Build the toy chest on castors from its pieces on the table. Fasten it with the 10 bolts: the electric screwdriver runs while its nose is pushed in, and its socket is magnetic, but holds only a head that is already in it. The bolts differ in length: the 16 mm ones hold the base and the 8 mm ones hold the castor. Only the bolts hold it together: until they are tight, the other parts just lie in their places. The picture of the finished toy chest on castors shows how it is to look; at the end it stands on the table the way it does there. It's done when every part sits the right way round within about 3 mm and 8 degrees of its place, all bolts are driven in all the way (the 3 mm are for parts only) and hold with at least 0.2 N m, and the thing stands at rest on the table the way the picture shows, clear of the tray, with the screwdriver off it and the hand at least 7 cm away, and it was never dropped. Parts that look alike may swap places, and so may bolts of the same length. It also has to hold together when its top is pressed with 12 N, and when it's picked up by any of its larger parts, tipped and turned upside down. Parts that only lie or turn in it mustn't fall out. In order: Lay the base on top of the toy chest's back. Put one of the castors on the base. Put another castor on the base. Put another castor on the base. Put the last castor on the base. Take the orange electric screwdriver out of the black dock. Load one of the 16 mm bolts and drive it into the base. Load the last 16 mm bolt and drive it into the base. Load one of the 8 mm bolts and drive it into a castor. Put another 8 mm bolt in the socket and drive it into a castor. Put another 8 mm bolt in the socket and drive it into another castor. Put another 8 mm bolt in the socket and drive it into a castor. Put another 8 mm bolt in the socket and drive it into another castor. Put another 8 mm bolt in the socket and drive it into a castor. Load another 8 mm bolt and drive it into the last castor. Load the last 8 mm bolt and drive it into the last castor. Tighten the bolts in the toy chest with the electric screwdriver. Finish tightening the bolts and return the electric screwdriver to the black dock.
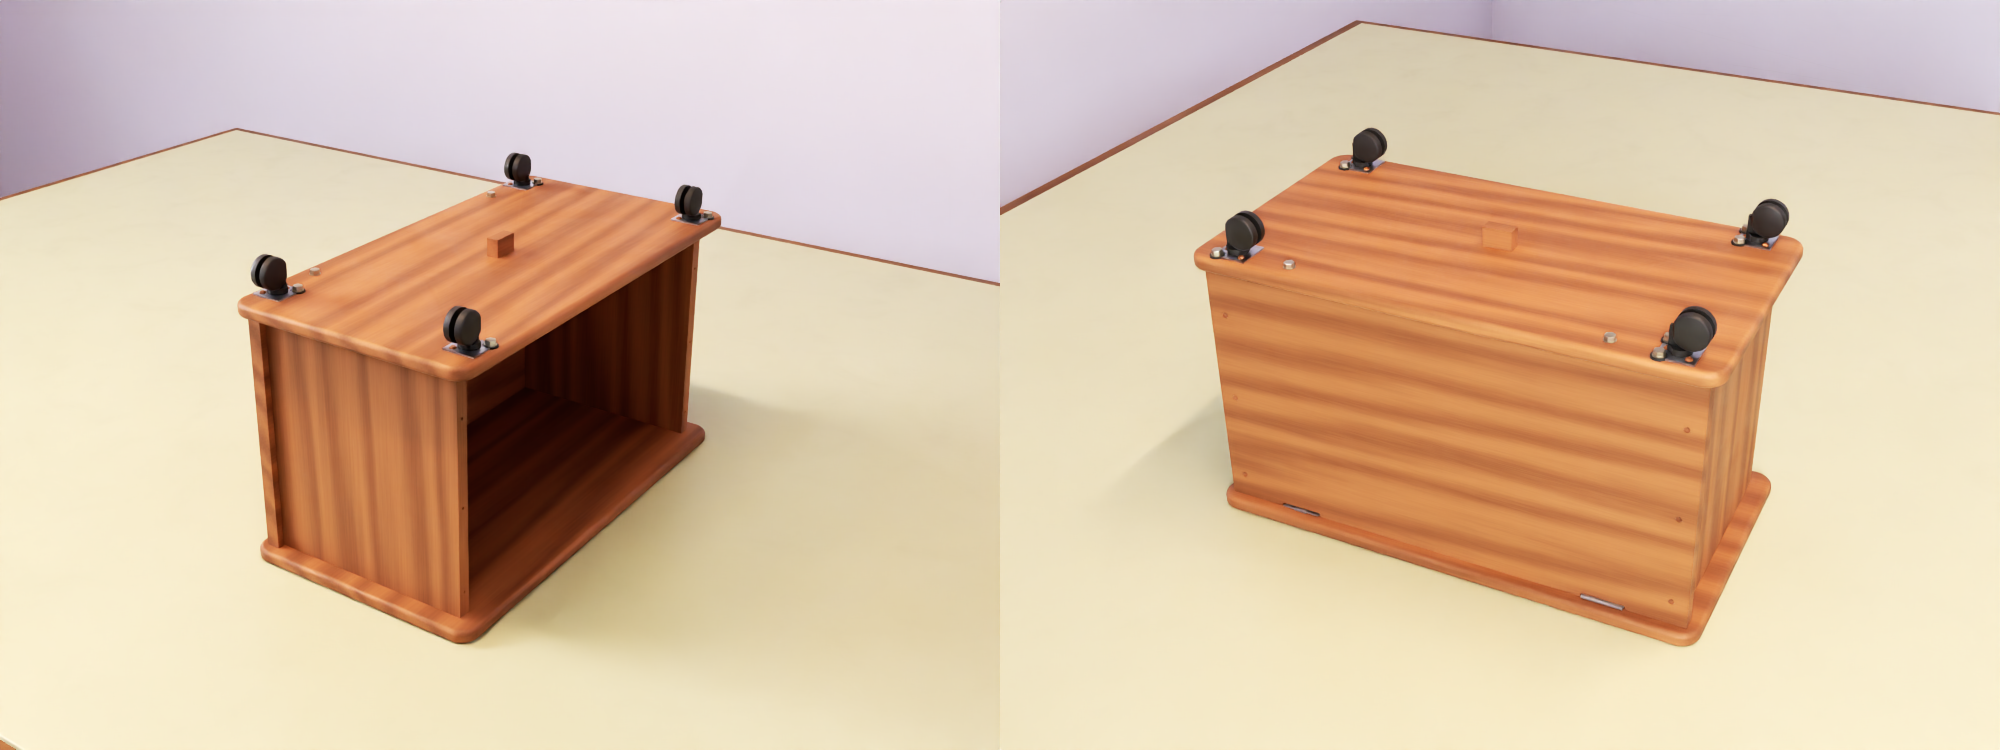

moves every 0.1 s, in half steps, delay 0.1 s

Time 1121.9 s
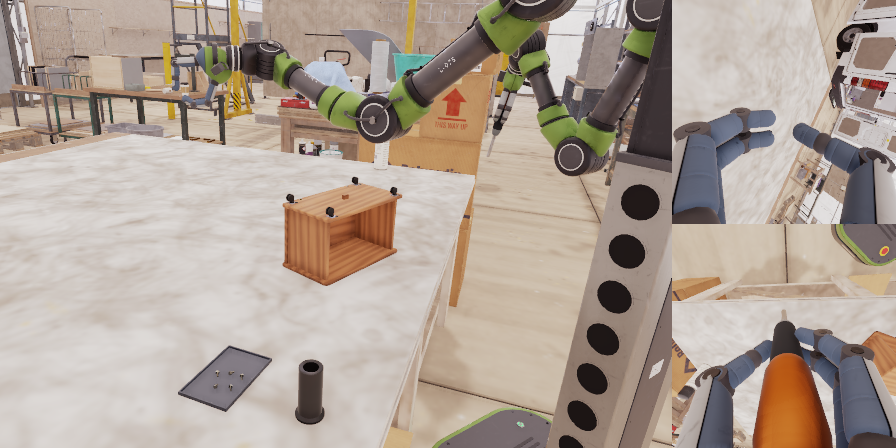C522 R633554632487598517469512406018t500482644i512520646m488516646e665568559 L408539543426564479438423483016t500517630i512484631m488484631e530542514

L467526365507488483500t500501500i500499500
L473530366507488483500
L479534370507488483500t500501500m500499500
L487540369507490483500i500499500
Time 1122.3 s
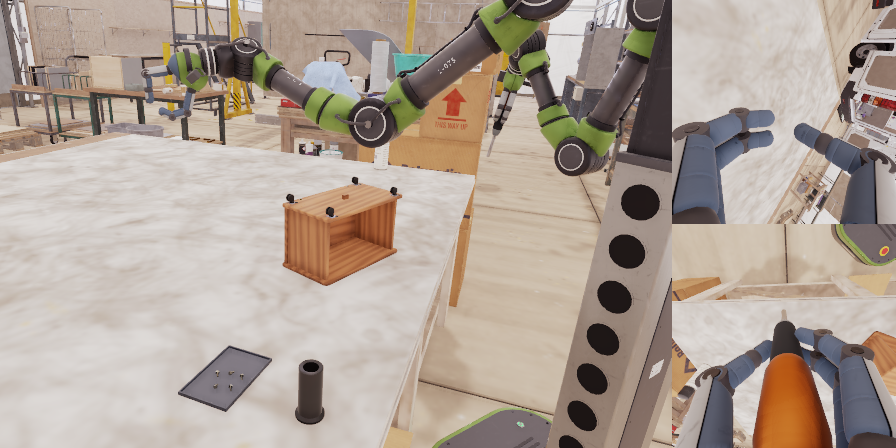C522 R633554632487598517469512406018t500482644i512520646m488516646e665568559 L401544521434572477432431475018t500518630i512483631m488483631e526542505

L493544370510490482500
L497546369510490482500t500501500m500499500
L501550370510490482500m500499499
L507556371508490481500i500499499m500498499
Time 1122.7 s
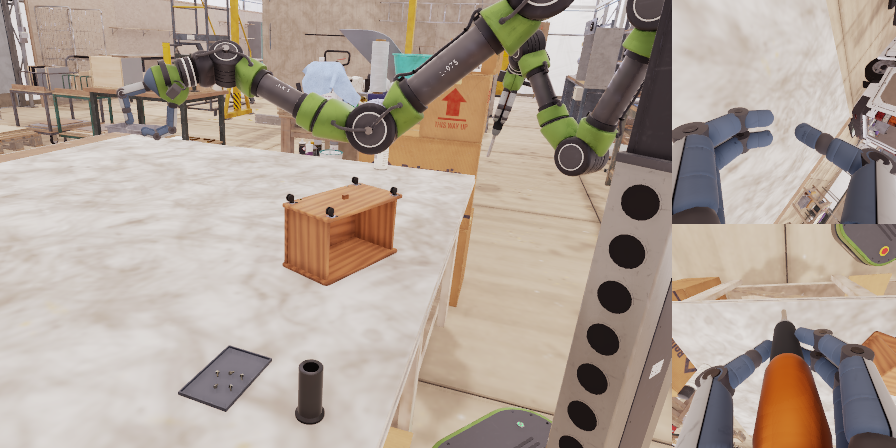C522 R633554632487598517469512406018t500482644i512520646m488516646e665568559 L399552499444580478427440468020t500519630i512482631m488482631e523544495

L512564376510492482500t500501500
L519568379510492482500m500499500
L526570385510492482500i500499500
L530570388510492482500
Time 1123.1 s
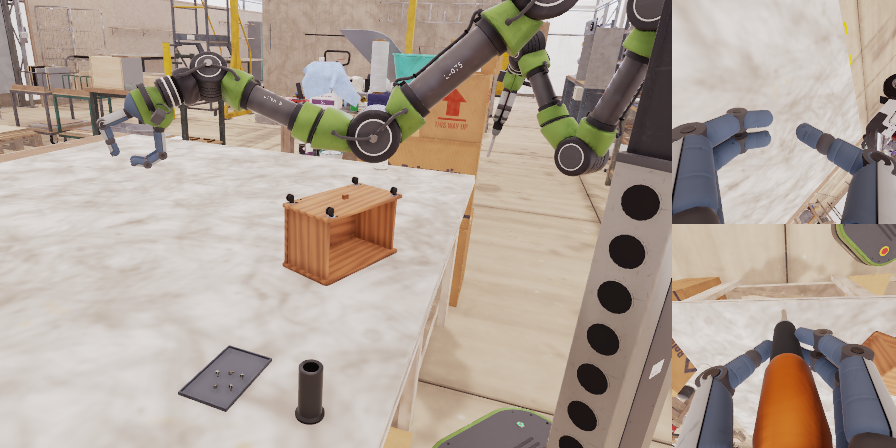C522 R633554632487598517469512406018t500482644i512520646m488516646e665568559 L401564477455587479423450461022t500520630i512481630m488481630e523546485

L532574390512492482500
L537576393512492482500
L547580397514492480500
L554584400514492480500
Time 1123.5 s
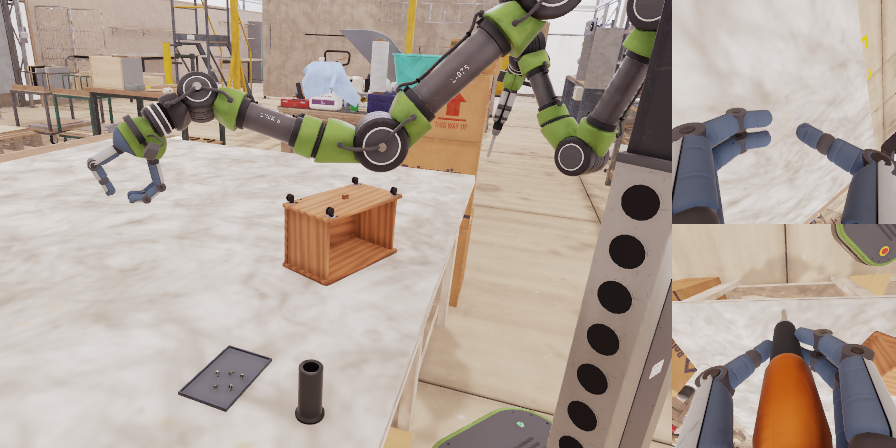C522 R633554632487598517469512406018t500482644i512520646m488516646e665568559 L406577459466592483420462454022t500520630i512481630m488481630e524548476

L559588404514492480500
L564590413514492482500
Rm500484494 L570592422516492483500
L577594431516492483500
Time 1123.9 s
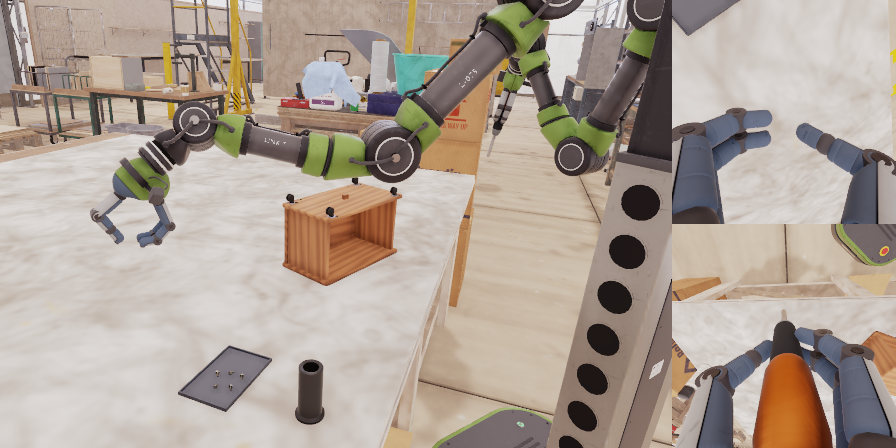C522 R633554632487598517469512406018t500482644i512520646m488516646e665568559 L416593443477597490418475448022t500520630i512481630m488481630e528550469

L583596439516492481500
Ri500481493 L588596444516492481500
L590594448518492483500
L591594452518494483500
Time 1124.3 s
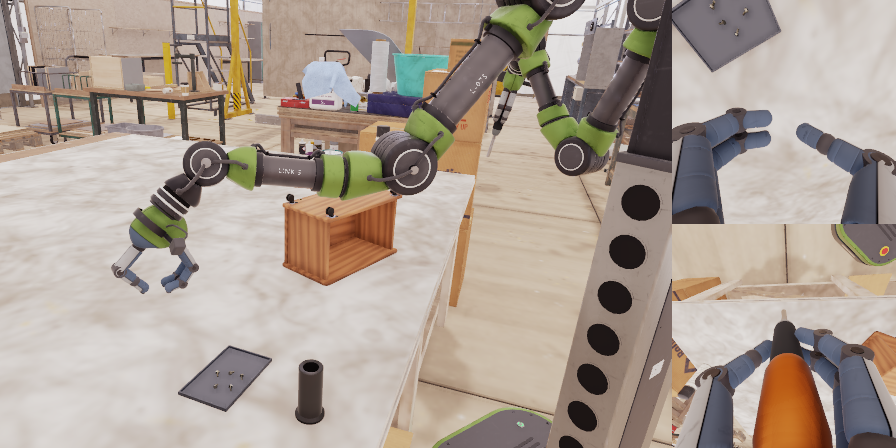C522 R633554632487598517469512406018t500482644i512519646m488516646e665568559 L430610433488599498419490442022t500520630i512481630m488481630e534554463

L590596454518494483500
L590594456518494483500
L588592458518492483500
L570582465513494486500
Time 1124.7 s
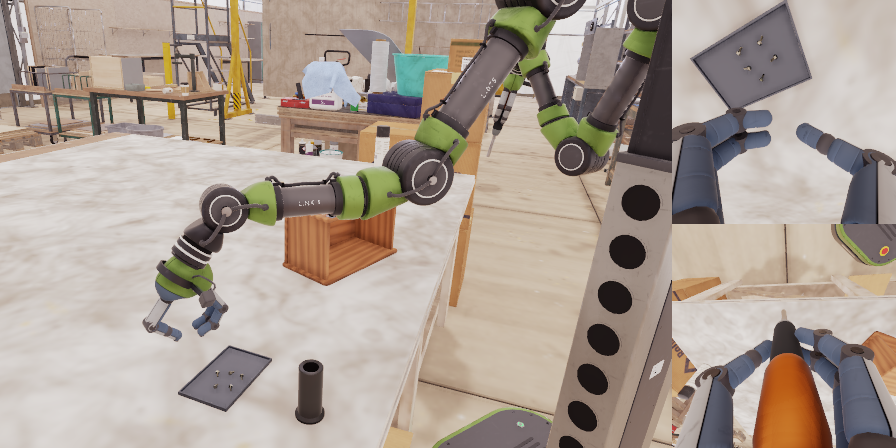C522 R633554632487598517469512406018t500482644i512519646m488516646e665568559 L445626425498600509421504439022t500520630i512481630m488481630e540558459

L546570474508496491500
L523552488
L511534496
L506518501
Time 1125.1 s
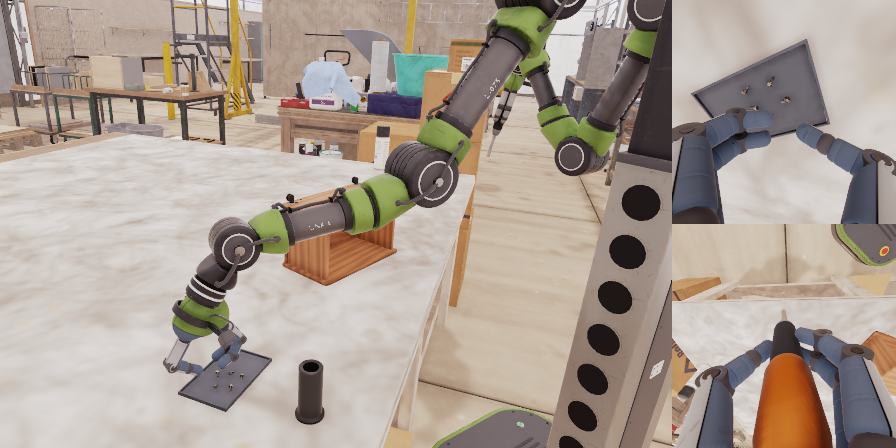C522 R633554632487598517469512406018t500482644i512519646m488516646e665568559 L452638421503599514423511438022t500520630i512481630m488481630e541558456

hold
hold
hold
hold
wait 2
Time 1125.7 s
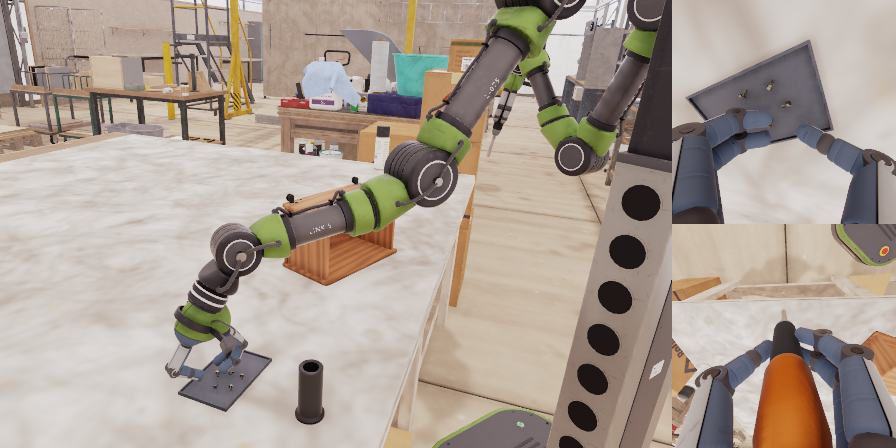C522 R633554632487598517469512406018t500482644i512519646m488516646e665568559 L452640421503599513423511438022t500520630i512481630m488481630e541557456

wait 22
Lt500497499i500502500m500502500
L504502499t500494499i500505500m500505500
L507506497
L509510498500502500500t500496500i500505500m500505500
L511510498t500499500i500501500m500501500
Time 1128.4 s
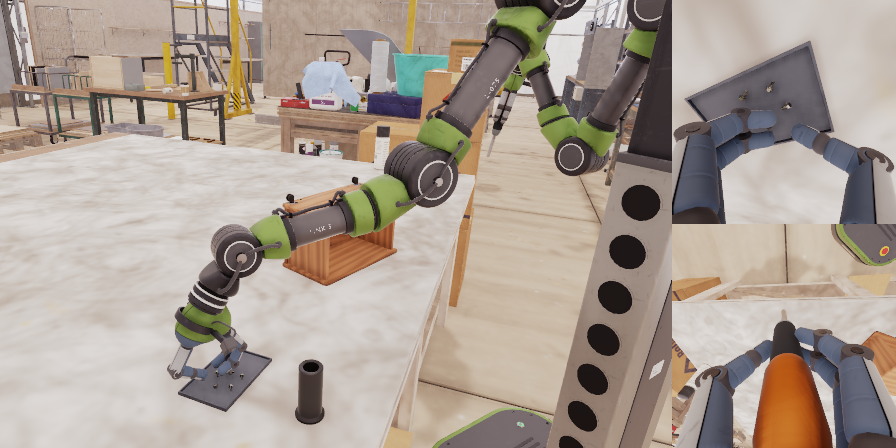C522 R633554632487598517469512406018t500482644i512519646m488516646e665568559 L453641421503599513423511438013t500515629i512485630m488485630e541557456

L511510498502502500500t500497498i500502499m500502499
L509510498t500495497i500504498m500504498
L507510497
L505510497t500497499
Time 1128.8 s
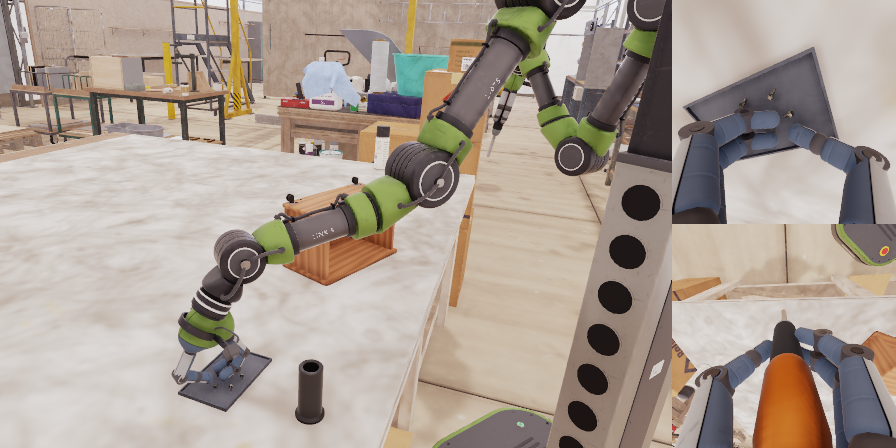C522 R633554632487598517469512406018t500482644i512519646m488516646e665568559 L454643421504599514422512438005t500511627i512488629m488488629e541558455

L504508499t500503503i500499502m500499502
L504508501i500498502m500498502
L502508500
L502508500
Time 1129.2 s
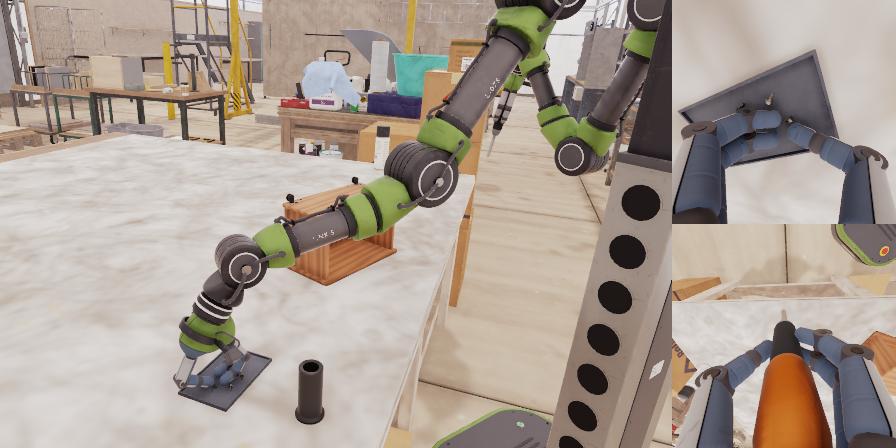C522 R633554632487598517469512406018t500482644i512519646m488516646e665568559 L454645421503599514422512438006t500512629i512488630m488488630e541557455

L504496501t500502501
L504496501t500503502
Lt500503502
Lt500503502
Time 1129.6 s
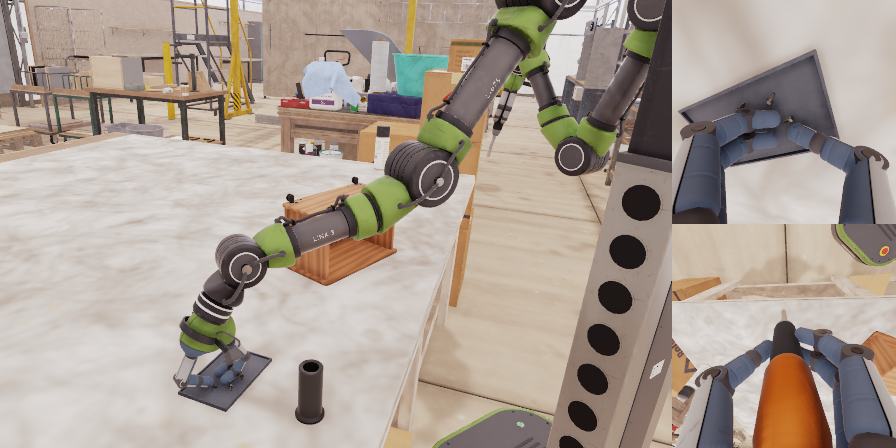C522 R633554632487598517469512406018t500482644i512519646m488516646e665568559 L454644421503599514422511438007t500513629i512488630m488488630e541557455

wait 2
Lt500501501i500501500m500501500
Ri500481492 L502500498t500499500
Lt500496498i500503499m500503499
L502500498t500495497i500503498m500503498
Lt500495497i500504498m500504498
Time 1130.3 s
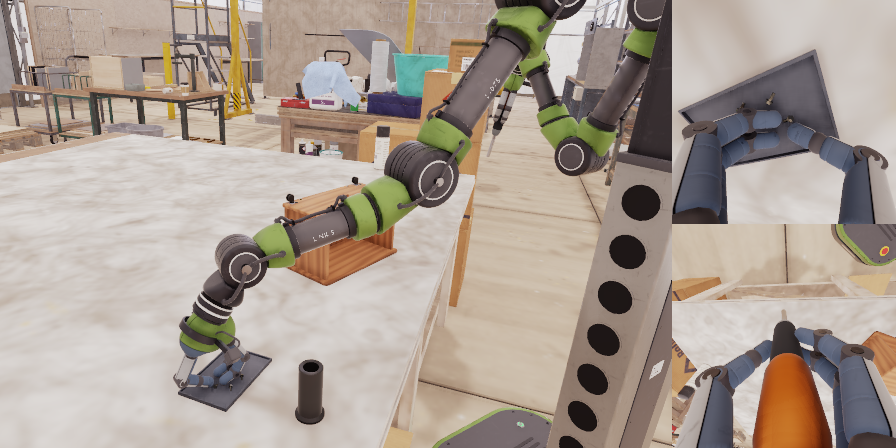C522 R633554632487598517469512406018t500482644i512519646m488516646e665568559 L454645421504599514422512438004t500511628i512490630m488489630e541557455

hold
L502498498t500498500
L502502498i500501500m500501500
L502504498t500499500i500501500m500501500
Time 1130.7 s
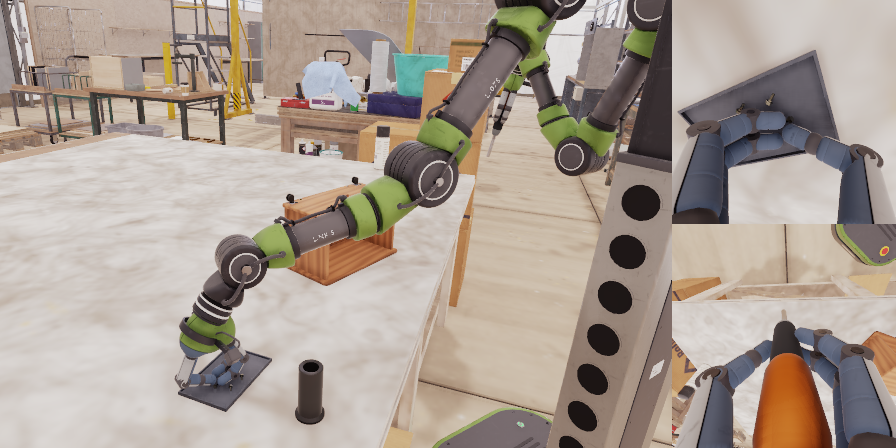C522 R633554632487598517469512406018t500482644i512519646m488516646e665568559 L454645421504599514422512438000t500507626i512493628m488493629e541557455

L502504500t500499500i500502500m500502500
L502502500t500498500
L502502500
Li500502500m500502500
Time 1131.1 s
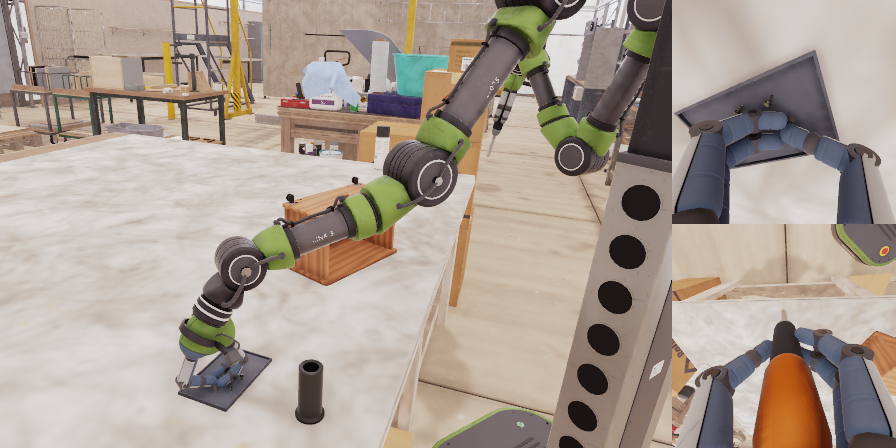C522 R633554632487598517469512406018t500482644i512519646m488516646e665568559 L454645421504599514422512438000t500505626i512494628m488494629e540557455

Lt500499500
hold
L502500500
Lt500499500
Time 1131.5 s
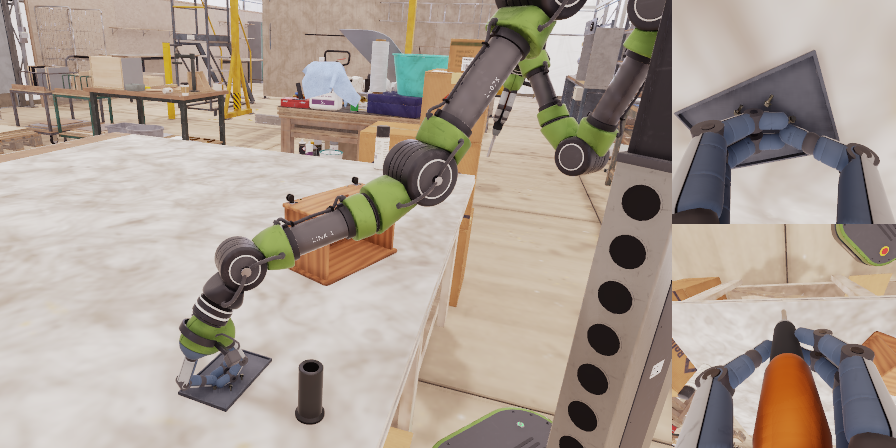C522 R633554632487598517469512406018t500482644i512519646m488516646e665568559 L454645421504599514422511438000t500505626i512495628m488495629e540557455

hold
hold
Li500502500
Lm500502499
hold
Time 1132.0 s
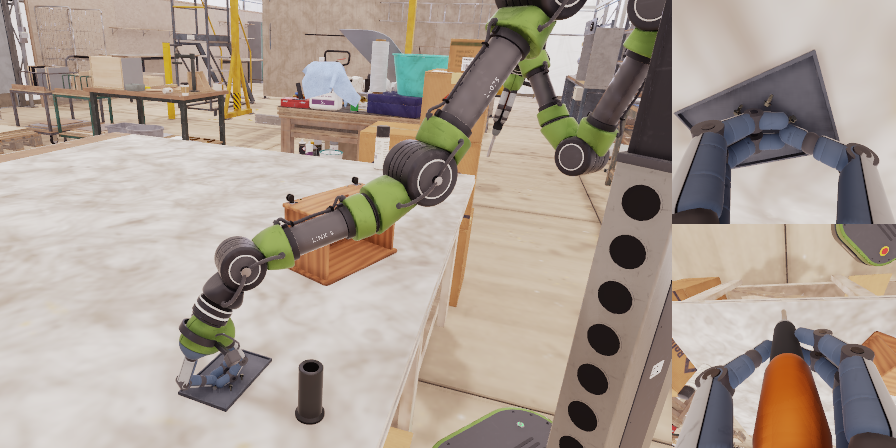C522 R633554632487598517469512406018t500482644i512519646m488516646e665568559 L454645421504599514422512438000t500505626i512495628m488495629e540557455

Lt500498500
L502498498
Lm500502500
hold
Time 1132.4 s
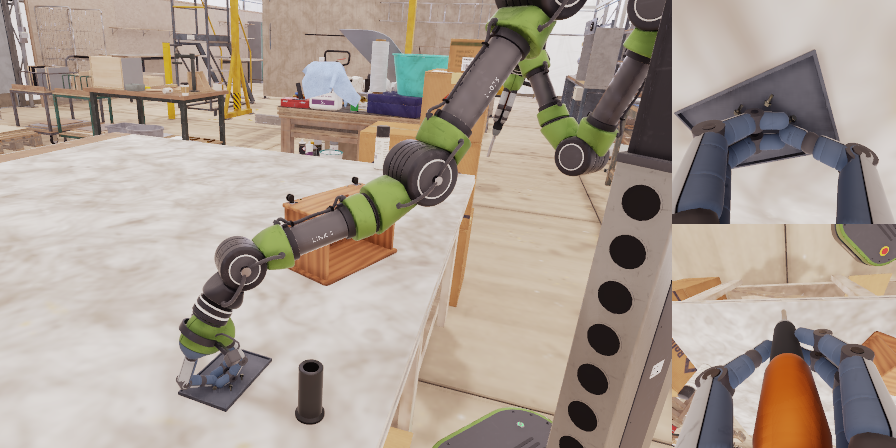C522 R633554632487598517469512406018t500482644i512519646m488516646e665568559 L454645421504599514422512438000t500504627i512495629m488495629e540557455

hold
L504500501t500498499i500502499
hold
hold
hold
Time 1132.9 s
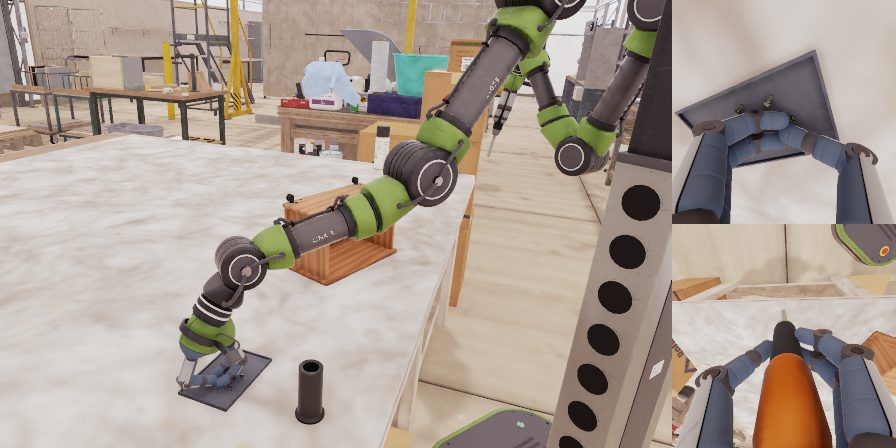C522 R633554632487598517469512406018t500482644i512519646m488516646e665568559 L454645421503599514422512438000t500504627i512496629m488496630e540557455

Li500502500
hold
L502496498t500498500
L500490500t500499500
L500482500
L500476500
L502472498
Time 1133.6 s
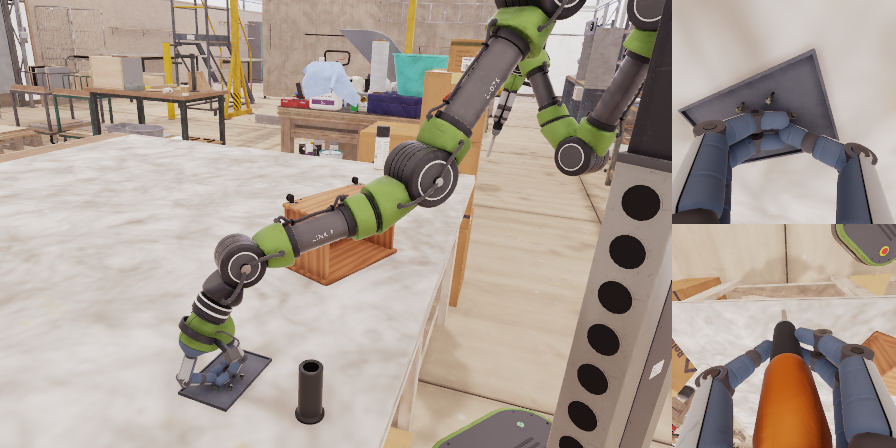C522 R633554632487598517469512406018t500482644i512519646m488516646e665568559 L454644421504599514422512438000t500504628i512496630m488496630e541557455

L502502498
L502510498
hold
hold
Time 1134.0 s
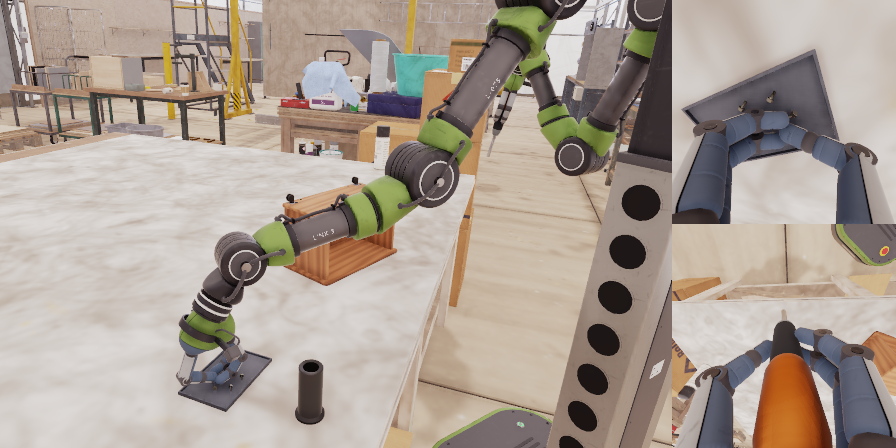C522 R633554632487598517469512406018t500482644i512519646m488516646e665568559 L454644421504599514422512438000t500504628i512496630m488496630e541557455

hold
hold
L504492501
L502476498
L502460498
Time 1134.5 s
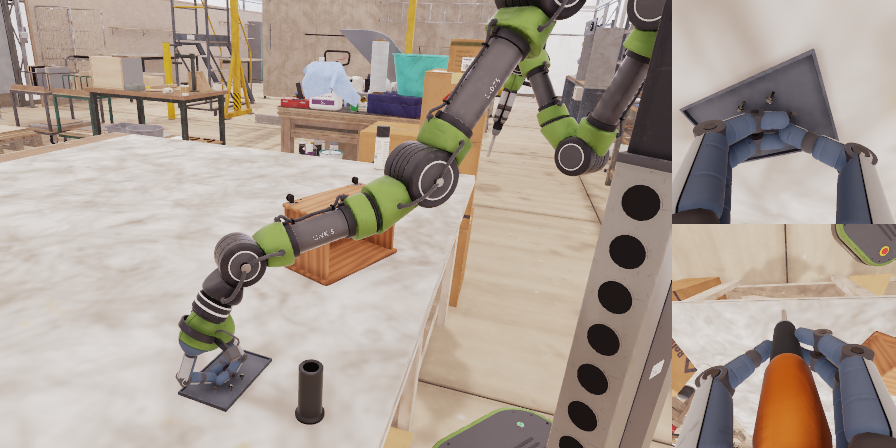C522 R633554632487598517469512406018t500482644i512519646m488516646e665568559 L454644421504599514422512438000t500504628i512496630m488496630e541557455

L502464498
hold
Lt500499500
L502498498
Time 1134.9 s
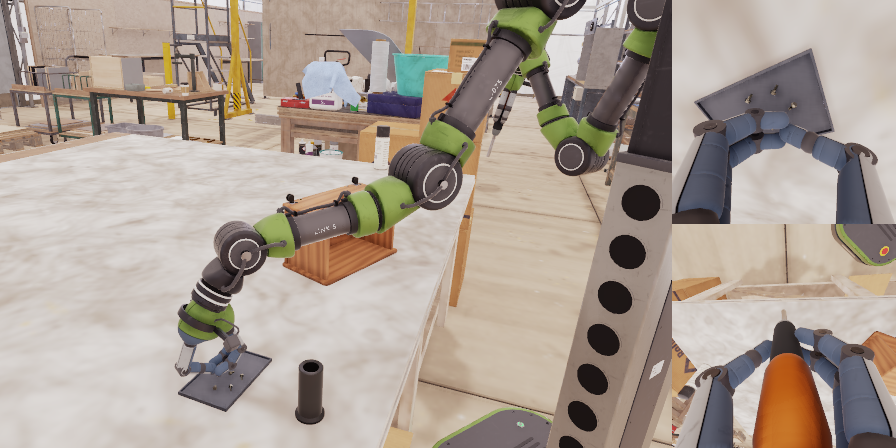C522 R633554632487598517469512406018t500482644i512519646m488516646e665568559 L454639421503599514422511438000t500504628i512496630m488496630e543559456

hold
Lt500498499
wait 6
L502492500t500500499i500501500m500501500
L504482501t500502500i500499500m500499500
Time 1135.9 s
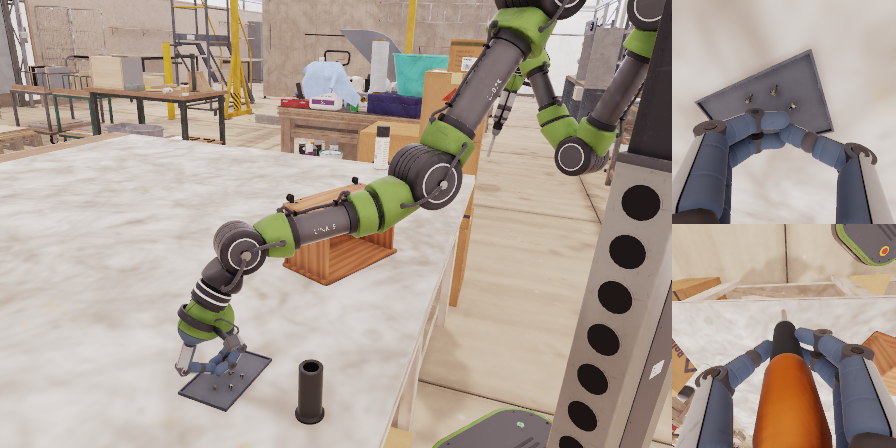C522 R633554632487598517469512406018t500482644i512519646m488516646e665568559 L454639420504599514422512438000t500504628i512496630m488496630e543559456

L504474501t500510502i500491501m500491501
L504470501t500512501i500488500m500487500
L504474501t500513501i500486500m500487500
Li500491500m500491500
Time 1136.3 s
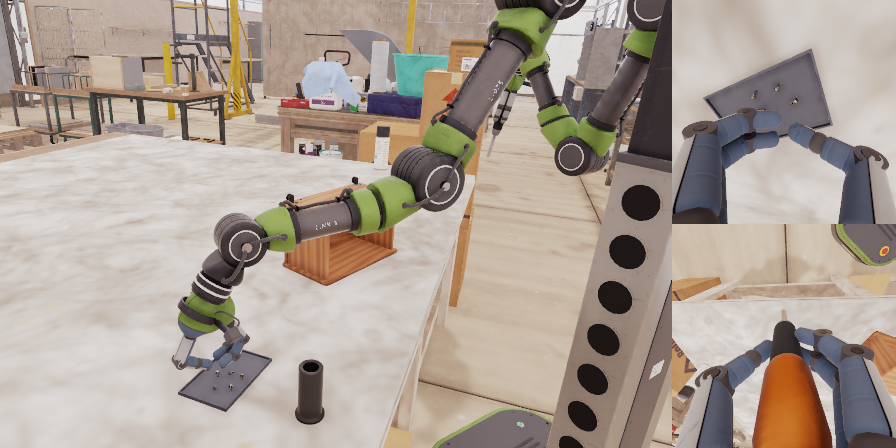C522 R633554632487598517469512406018t500482644i512519646m488516646e665568559 L455635421503599514422512438010t500515629i512487630m488486630e544559456

L502492498
Lt500502500
hold
hold
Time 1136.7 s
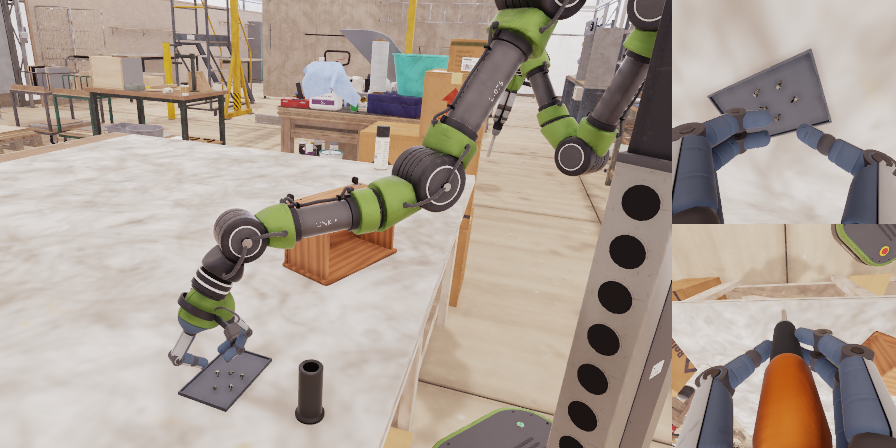C522 R633554632487598517469512406018t500482644i512519646m488516646e665568559 L455634421504599514422512438023t500521629i512480630m488480630e545560457

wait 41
R496500499 L502498498500496500500
R484502499498498500500 L500498498500488500500
R458510496494494499500 L499498496500470500500
R429520490490490498500 L496500491500450500500
R401530487486488499500 L496510491498448500500
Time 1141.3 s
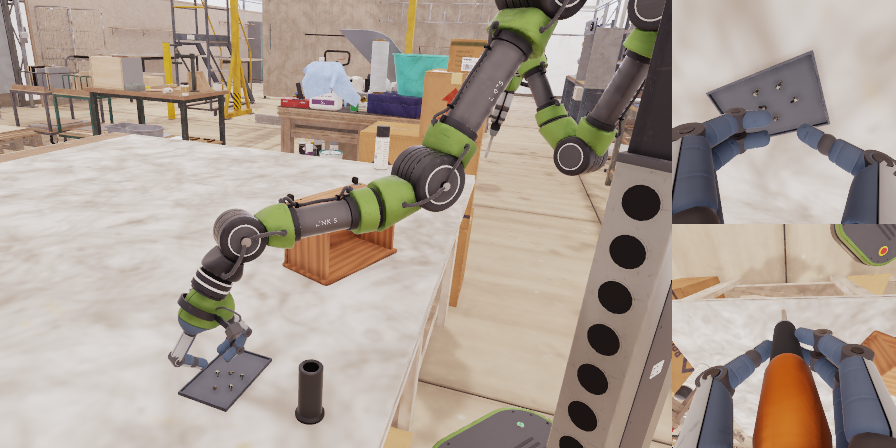C522 R630555632487598516470511405018t500482644i512519646m488516646e664567559 L454634420503599515426512433024t500521629i512480630m488480630e544559457

R380534487484486499500 L495528493498462500500
R370536487482486499500 L498536498500480500500
R367536484482484499500 L500532500
R367536484482484499500 L502518502
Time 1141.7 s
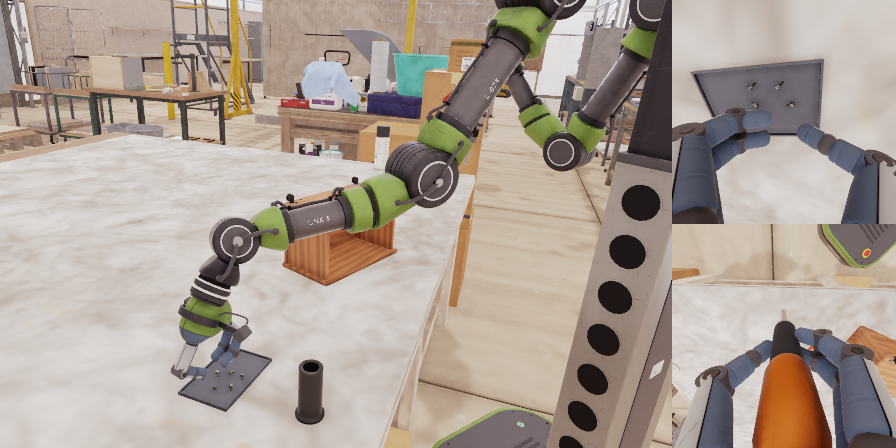C522 R611561630487599506477503403018t500482644i512519646m488516646e656565562 L453638419500599514445512417024t500521629i512480630m488480630e541558456

R368538487484484499500
R370538489484484499500
R369538491482484500500
R369536491482484500500
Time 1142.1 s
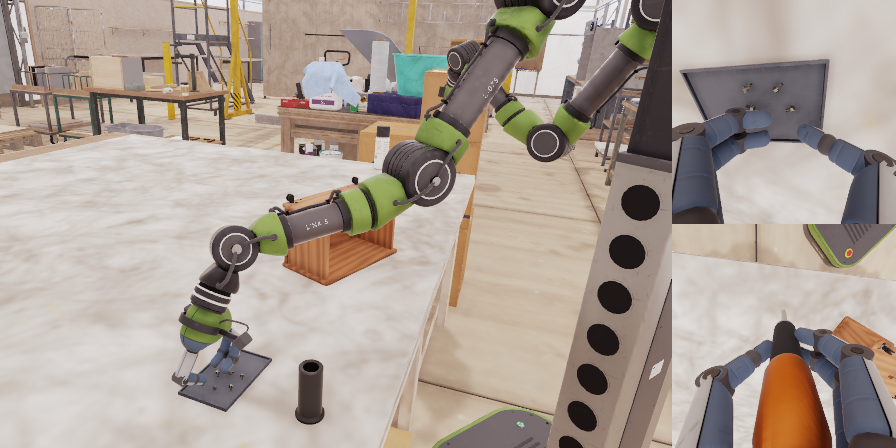C522 R588568628489599495486493401018t500482644i512519646m488516646e645560566 L453640420499599515446512417024t500521629i512480630m488480630e540557456

R371532491482486500500
R372530489484486499500m500485494
R376528488484486499500
R392524487488488500500
